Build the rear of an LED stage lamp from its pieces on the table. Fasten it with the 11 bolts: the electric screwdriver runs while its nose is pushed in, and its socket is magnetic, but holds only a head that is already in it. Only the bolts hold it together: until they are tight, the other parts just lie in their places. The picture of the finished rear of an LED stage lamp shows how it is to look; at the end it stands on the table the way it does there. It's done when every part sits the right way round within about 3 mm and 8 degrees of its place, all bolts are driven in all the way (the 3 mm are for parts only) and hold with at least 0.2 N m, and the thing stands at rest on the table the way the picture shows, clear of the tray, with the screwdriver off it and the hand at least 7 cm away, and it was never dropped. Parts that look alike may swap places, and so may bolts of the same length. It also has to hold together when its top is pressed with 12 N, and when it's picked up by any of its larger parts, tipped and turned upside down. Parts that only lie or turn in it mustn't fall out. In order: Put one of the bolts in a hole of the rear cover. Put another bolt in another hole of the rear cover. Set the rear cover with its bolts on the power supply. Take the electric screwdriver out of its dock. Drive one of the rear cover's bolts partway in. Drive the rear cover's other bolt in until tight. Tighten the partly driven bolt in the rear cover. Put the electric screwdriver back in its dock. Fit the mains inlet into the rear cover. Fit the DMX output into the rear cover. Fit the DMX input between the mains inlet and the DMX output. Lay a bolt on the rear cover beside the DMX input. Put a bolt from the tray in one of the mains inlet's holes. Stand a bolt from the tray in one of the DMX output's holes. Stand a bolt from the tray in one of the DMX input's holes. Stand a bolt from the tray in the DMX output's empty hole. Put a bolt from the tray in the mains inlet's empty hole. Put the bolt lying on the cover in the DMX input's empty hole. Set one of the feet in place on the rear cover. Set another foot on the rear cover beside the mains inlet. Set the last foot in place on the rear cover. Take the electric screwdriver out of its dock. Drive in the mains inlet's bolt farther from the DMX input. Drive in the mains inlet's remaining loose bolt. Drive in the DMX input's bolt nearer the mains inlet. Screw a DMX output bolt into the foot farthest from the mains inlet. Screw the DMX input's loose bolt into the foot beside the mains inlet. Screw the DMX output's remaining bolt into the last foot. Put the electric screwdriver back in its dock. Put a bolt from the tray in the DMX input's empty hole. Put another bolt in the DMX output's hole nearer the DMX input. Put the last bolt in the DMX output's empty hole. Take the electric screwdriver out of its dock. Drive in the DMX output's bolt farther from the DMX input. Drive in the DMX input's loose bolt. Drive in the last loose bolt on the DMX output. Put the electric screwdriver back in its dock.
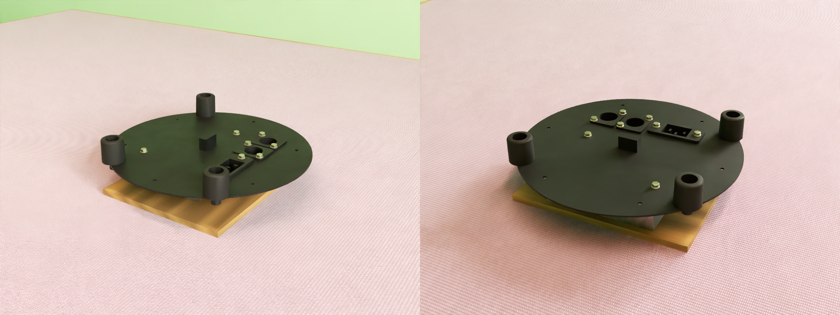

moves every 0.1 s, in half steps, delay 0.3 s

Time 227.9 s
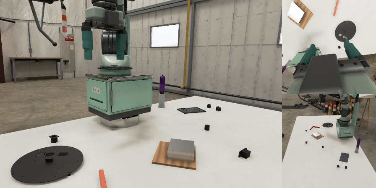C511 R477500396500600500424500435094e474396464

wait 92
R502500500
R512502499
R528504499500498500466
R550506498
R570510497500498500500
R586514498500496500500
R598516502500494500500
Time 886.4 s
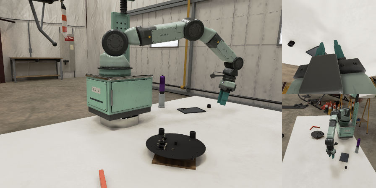C511 R618563533482598500500500400034e561466506

R496512602501484486500
R492514598501486488500
R492516588503488488500
R491520572504490490500
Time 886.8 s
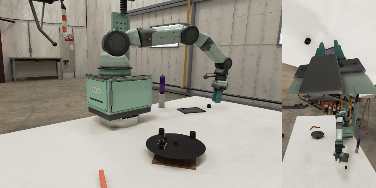C511 R618566555492600499512499401034e558470520

R494518550502492494500
R495516530500494496500
R499510512
R500504504
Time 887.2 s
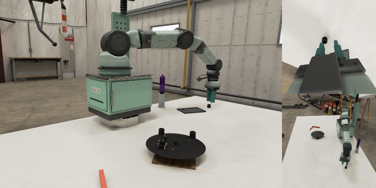C511 R616569571499600500520500402034e555476529

hold
hold
hold
R500500500
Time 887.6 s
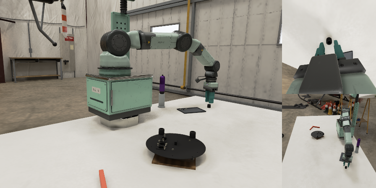C511 R616571573500600500521500402034e555477530

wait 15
R500502500
R500506500
R500510500
R500516500500502500500
R500520500
R500520500
R500516500
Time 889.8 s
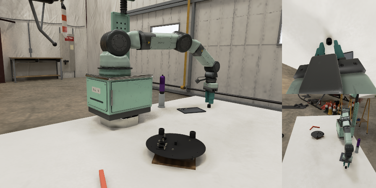C511 R616572573500600500521500402034e555479531

R500510500
R502504502
hold
R500502500
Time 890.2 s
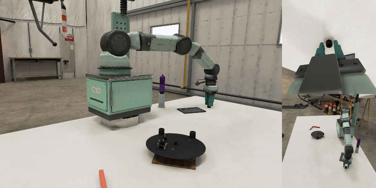C511 R616576573500600500520500402034e555482531

hold
hold
hold
R500500500500500500467
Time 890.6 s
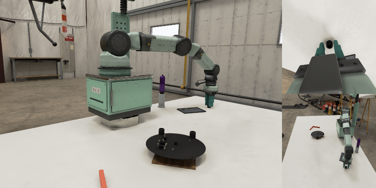C511 R616577573500600500520500402034e555483531

hold
hold
hold
hold
hold
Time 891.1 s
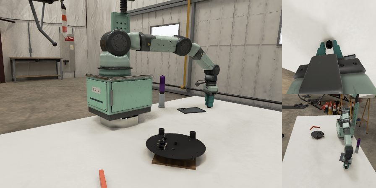C511 R616577573500600499520499402021e555483531

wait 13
R500498500
R498494500
R498490496
R495484486
R491478474
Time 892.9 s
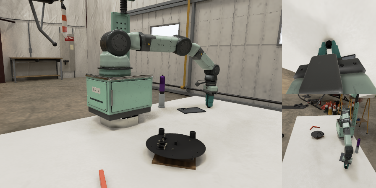C511 R616576573500600500520500402020e555482531

R484476455500498500500
R475476437500496500500
R468478417500496500500e507414438
R462482408500496502500
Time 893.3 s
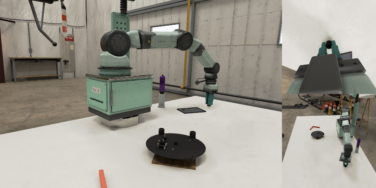C511 R613572565501600500521500402020e556472527

R462484406500494502500
R462484406
R462484406500496500500
R462486406500494500500
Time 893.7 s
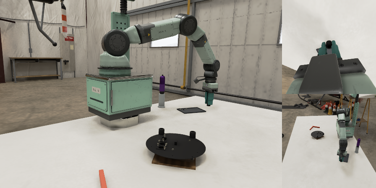C511 R606568548500600500524500403020e556454514

R462488408500494502500
R462488406498496502500
R462488404498496500500
R462488406500494500500
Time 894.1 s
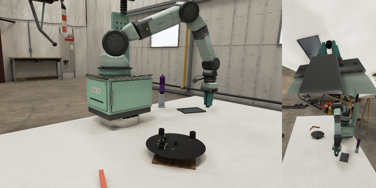C511 R598565528501600500528500404020e554443501

R462490404
R462492408500496502500
R462492406498494502500
R462494406498494500500
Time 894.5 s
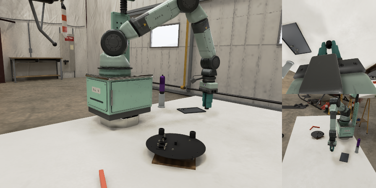C511 R590563508501600500531500405020e550435489

R464494403500496500500
R462494404500496500500
R462492404500496500500
R464494407500496500500
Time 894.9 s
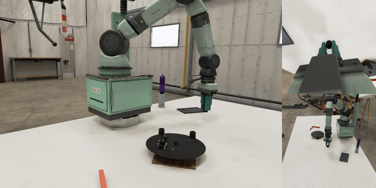C511 R581561484500600500535500406020e546430476

R464496403498494502500
R462498404498494502500
R462498406500496500500
R460498404500496500500
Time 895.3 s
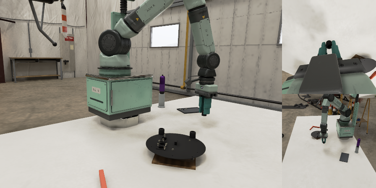C511 R573560464500600500539500408020e539427461

R462498410500496500500
R462498406500494500500
R462500404
R462502404498496500500
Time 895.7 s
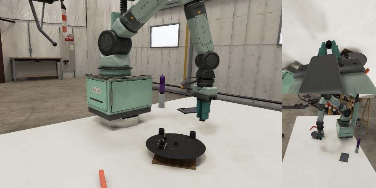C511 R565560446500600500541500409020e531427447

R462500404498494500500
R464500405500494500500
R462500404500496500500
R460502404500496500500
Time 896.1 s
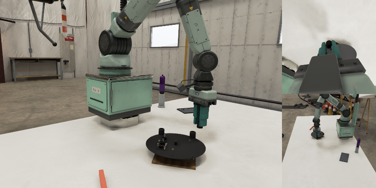C511 R557560425500600499545500411020e520428434

R462504406500496500500
R464506407498496500500
R468510419498496500500
R473514431500496500500
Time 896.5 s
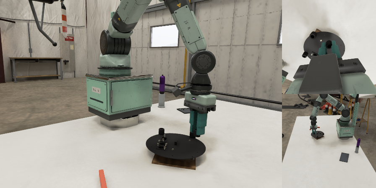C511 R548560404499600500548500412020e508433422

R480516451
R489516472498498500500
R493514486
R498510494
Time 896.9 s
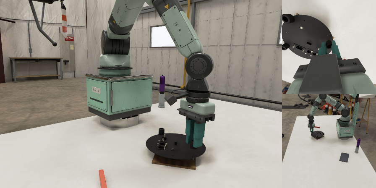C511 R543563390499600500550500414020e501439415

hold
hold
hold
hold
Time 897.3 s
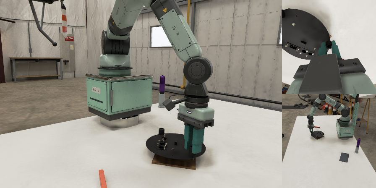C511 R542565388499600499551499414020e501440414

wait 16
R500502500502500498500
R502504500504500498500
R502506500
R502506502
R500506500
R500506500
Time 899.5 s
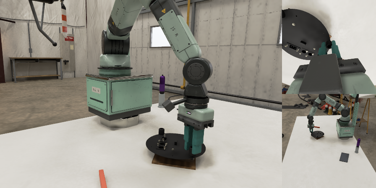C511 R542566388500600501551500414020e500442413

R500506500
R500506500
R500506500
R500506500
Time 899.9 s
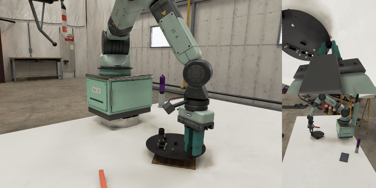C511 R542567388500600501551501414020e500442412

R500500500
hold
hold
hold
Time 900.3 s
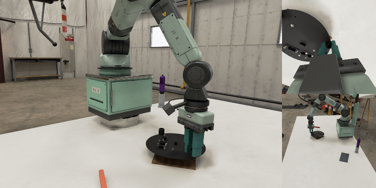C511 R542567388500600501551500414020e500443412

hold
hold
R500500500500500500514
R500500500500500500507
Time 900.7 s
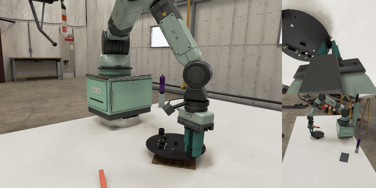C511 R542567388500600501551500414020e500443412

hold
hold
hold
hold
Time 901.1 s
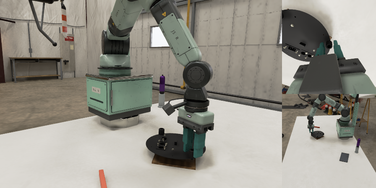C511 R542567388500600501551500414034e500443412

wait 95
R500498500
R502492502
R506482506500500500533
R519474515
R533470527500498500500
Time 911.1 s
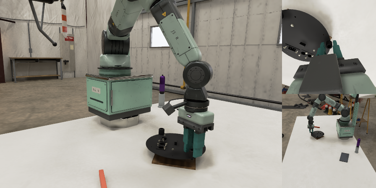C511 R542567388500600501551500414027e500442412

R548466544500496500500
R556466556500496500500
R565470565500496500500
R567472573500496500500
